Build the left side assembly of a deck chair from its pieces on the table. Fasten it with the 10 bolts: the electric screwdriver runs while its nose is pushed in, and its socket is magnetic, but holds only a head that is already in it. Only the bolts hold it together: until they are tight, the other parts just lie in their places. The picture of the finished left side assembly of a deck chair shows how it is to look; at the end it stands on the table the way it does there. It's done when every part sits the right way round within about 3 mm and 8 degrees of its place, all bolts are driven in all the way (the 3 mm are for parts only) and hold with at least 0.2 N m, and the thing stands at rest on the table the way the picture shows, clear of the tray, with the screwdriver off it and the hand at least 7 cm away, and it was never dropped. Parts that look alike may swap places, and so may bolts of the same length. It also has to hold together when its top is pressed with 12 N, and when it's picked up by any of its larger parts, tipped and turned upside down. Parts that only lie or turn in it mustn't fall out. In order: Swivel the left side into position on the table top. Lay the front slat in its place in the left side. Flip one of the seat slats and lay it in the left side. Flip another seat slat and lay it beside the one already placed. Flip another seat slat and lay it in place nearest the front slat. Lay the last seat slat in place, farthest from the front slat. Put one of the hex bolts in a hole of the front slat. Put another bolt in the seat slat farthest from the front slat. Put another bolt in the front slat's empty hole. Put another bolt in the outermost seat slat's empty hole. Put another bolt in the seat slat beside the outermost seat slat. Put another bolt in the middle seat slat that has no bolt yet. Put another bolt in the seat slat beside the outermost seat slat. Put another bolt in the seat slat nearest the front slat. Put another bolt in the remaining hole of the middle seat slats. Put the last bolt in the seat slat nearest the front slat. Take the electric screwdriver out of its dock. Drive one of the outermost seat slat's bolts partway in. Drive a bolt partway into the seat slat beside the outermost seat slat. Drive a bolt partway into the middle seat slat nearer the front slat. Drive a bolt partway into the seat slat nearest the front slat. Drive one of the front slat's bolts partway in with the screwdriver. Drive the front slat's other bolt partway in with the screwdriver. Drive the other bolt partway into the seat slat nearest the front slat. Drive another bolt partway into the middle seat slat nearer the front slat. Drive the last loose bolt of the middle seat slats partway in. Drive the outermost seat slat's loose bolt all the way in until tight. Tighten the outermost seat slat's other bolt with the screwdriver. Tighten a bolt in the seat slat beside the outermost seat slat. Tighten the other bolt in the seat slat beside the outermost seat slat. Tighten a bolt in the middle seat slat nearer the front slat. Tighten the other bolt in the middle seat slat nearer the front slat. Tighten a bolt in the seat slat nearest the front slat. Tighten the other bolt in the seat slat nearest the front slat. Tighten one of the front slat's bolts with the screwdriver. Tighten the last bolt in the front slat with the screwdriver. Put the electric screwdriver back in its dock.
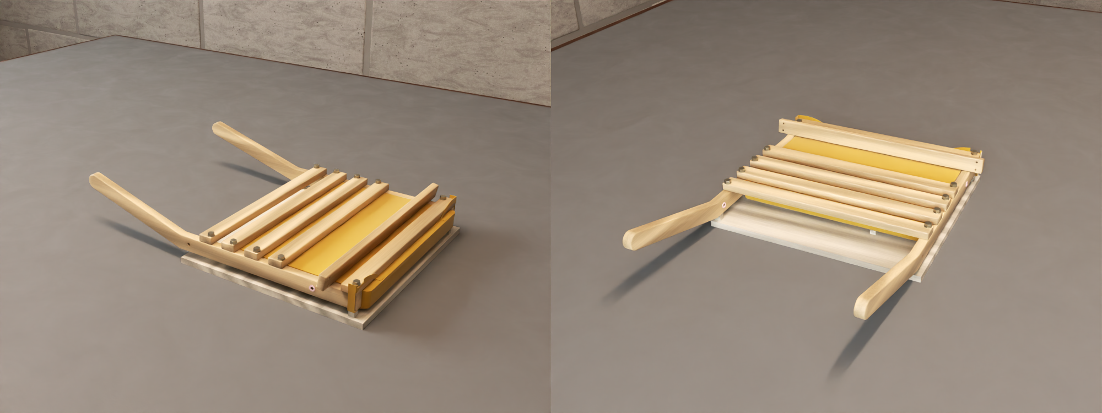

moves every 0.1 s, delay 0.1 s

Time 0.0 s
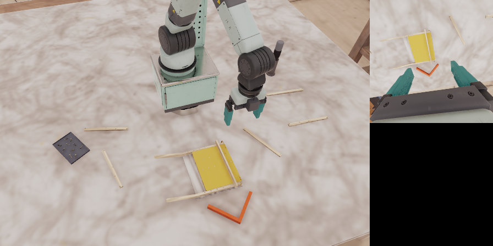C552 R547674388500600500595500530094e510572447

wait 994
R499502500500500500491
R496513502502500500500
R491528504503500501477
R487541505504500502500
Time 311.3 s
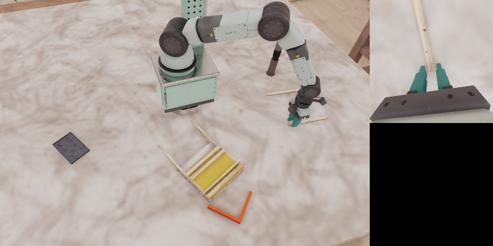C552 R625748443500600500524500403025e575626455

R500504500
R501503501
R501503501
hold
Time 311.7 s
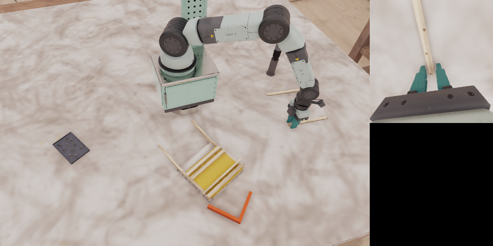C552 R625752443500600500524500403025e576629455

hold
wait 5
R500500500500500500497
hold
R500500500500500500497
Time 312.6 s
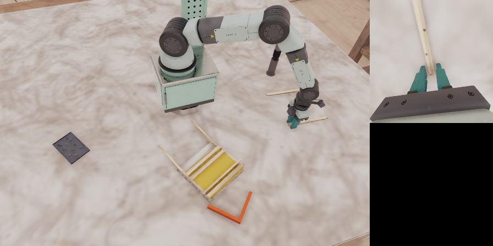C552 R625752443500600500524500403022e576629455

hold
R500500500500500500497
hold
R500500500500500500497
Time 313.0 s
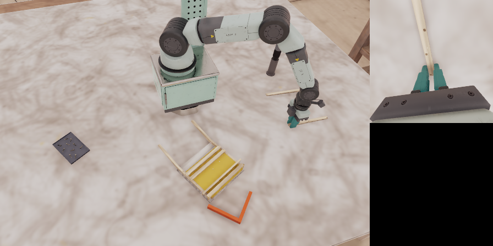C552 R625752443500600500524500403016e576629455

hold
R500500500500500500497
hold
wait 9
R500498500
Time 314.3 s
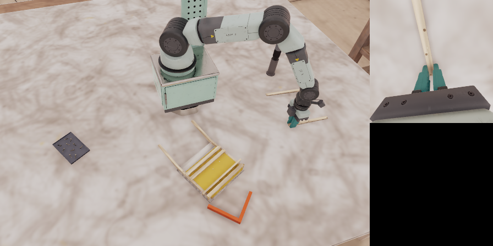C552 R625752443500600500524500403014e576629455

R500488499500500501500
R500476498499499502500
R499471496498495506500
R499470493496491511500
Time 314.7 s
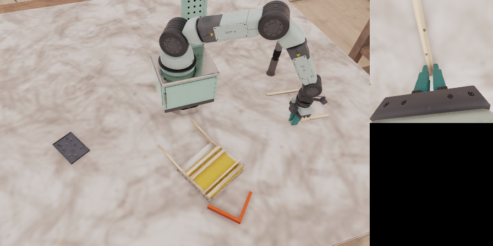C552 R625745442497600499526500403014e575625456

R500472492495489514500
R500473492494489514500
R499477492494490513500
R500479492494491512500
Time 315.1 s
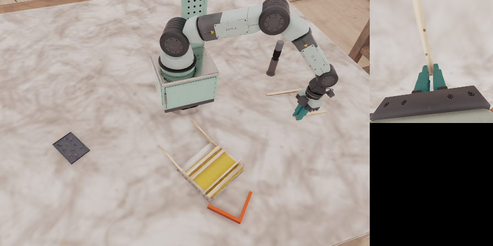C552 R625731439477596488543499410014e576625462

R499481493494491512500
R499481494493490512500
R499481493493490512500
R499482492492490512500
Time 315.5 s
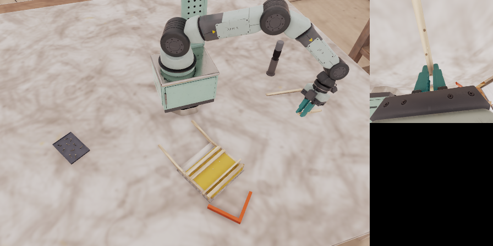C552 R625722435463589474556499417014e578628467

R499483493492490511500
R500482493492490510500
R499482492491490511500
R499484492490490511500
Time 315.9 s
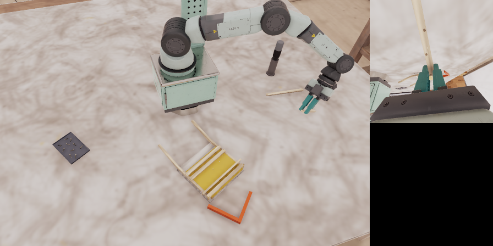C552 R624715432455580459567499425014e579631471

R500485492490490509500
R500487492491491508500
R499487492490491509500
R500487492489490509500
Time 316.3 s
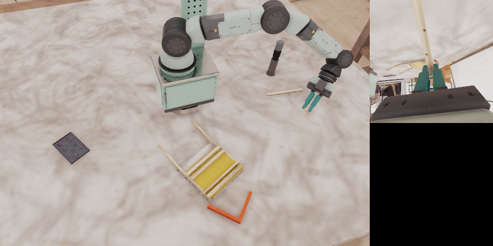C552 R624709429452566442577499436014e581634476

R500488492489490508500
R499490492489491507500
R499491493489490507500
R500490492488489507500e499499513
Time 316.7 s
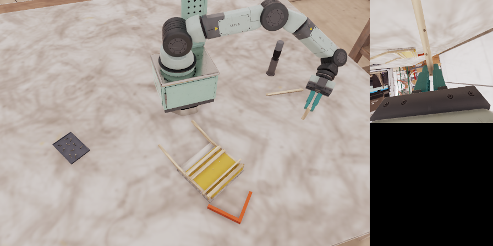C552 R624704425455549425586499448014e581635482

R500491492488490506500
R500494493489491505500
R500495494488491505500
R499494493487490505500
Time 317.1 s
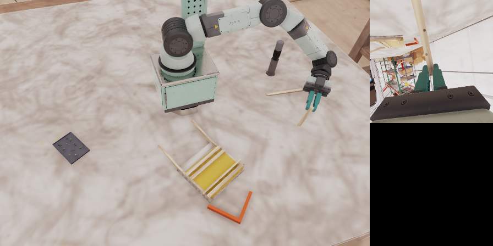C552 R624701422464530412592499462014e580635488

R500495492486489505500
R501497492486489504500
R500501492485489503500
R500504492485489503500
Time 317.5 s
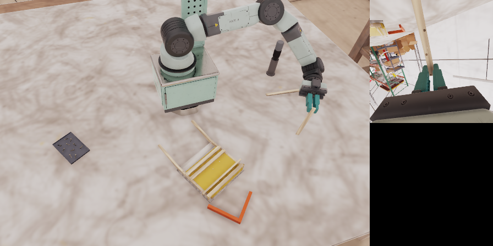C552 R624699418478508403597499478014e580638495

R500508492485489503500
R499512493486490502500
R499513499488492501500
R500511507491493501500
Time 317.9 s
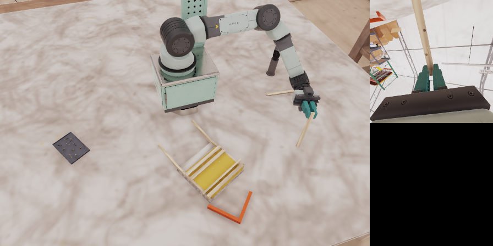C552 R624703415493486401600500493014e580650501

R500507513494496501500
R500504518498499500500
R500503519501500500500
R500503518504500500500
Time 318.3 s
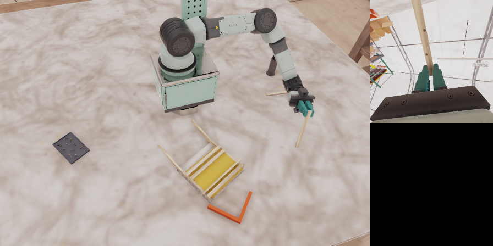C552 R624706422499480402600500499014e579656507

R500504520508501500500
R501505523512501500508
R501507525516500500500
R501509525519500499500
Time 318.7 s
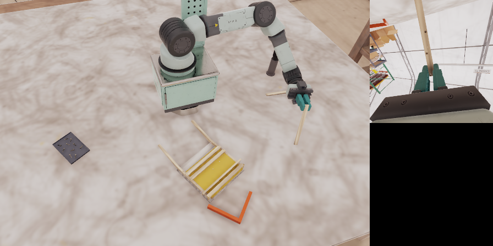C552 R624708431498493400600500498014e578651510

R501510524519500499500
R501511523519500499500
R500512521519500500500
R501513520519500500500
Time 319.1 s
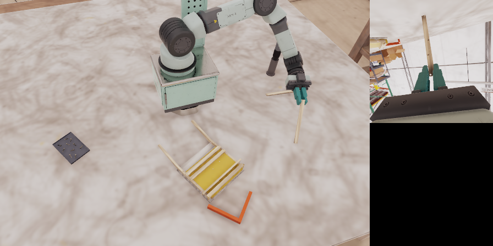C552 R624712442498522402600500498014e575638511

R500515518518501499500
R500516516518501500500
R500516514519500500500
R500517514519500500500
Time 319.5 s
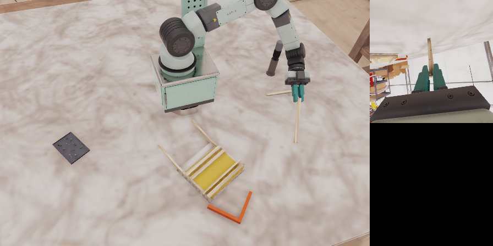C552 R624719450498548412600500498014e574628507

R500518513519500499500
R501519512519500499500
R501520512519500500500
R500520511519500500500e502492471
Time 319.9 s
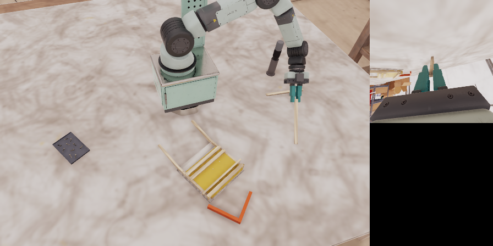C552 R625727456499570429600500498014e574622499

R500519510519500499500
R500519508519500499500
R500520508519500500500
R500521507519500500500
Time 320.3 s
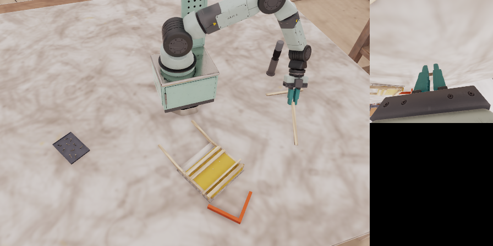C552 R625736461499589455600500498014e575619484

R500521506519500500500
R499522505519500500500
R499521504518500499500
R499519503518500499500
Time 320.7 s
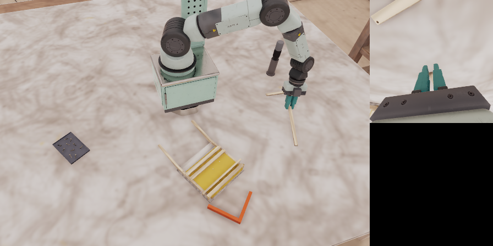C552 R624746463500598481600500498014e576623467

R500517502516500500500
R501513501513500500500
R501508501508500500500
hold
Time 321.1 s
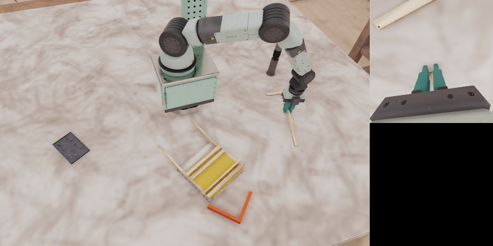C552 R625751464500600500600500498014e575629453

hold
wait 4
R500500500499500500515
R500500500499500500512
hold
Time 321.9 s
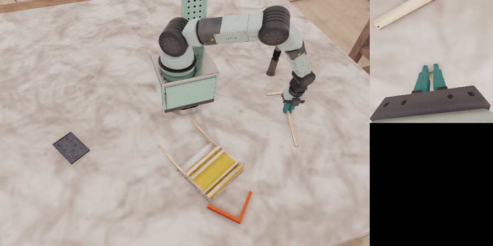C552 R625752464500600500600500498021e576629454

hold
hold
hold
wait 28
R500499498
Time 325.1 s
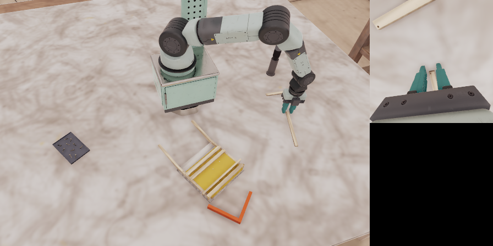C552 R625752464500600500600500498026e576629454

R499497490
R499495481
R499497472
R499500466
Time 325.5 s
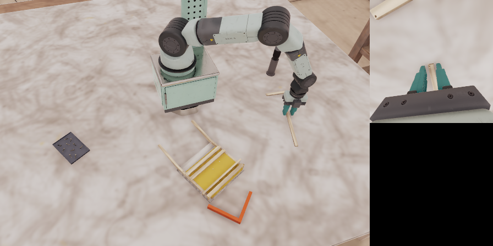C552 R624750456500600500600500498026e574628449

R499502465e492507474
R499503468
R499504475
R499503485
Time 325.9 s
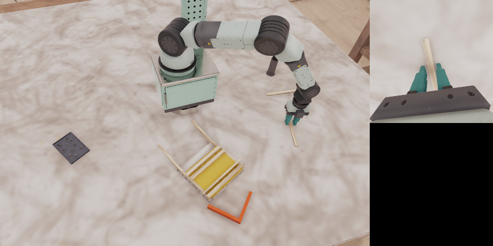C552 R624751444500600500600500498026e571630441

R499501493
R500500497
hold
hold
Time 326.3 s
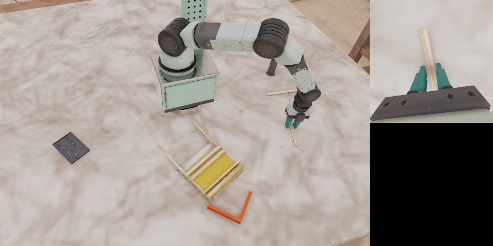C552 R624752441500600500600500498026e570631439

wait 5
R501499501
R502499501500500500493
hold
R500500500501500500493
R500500500500500500493
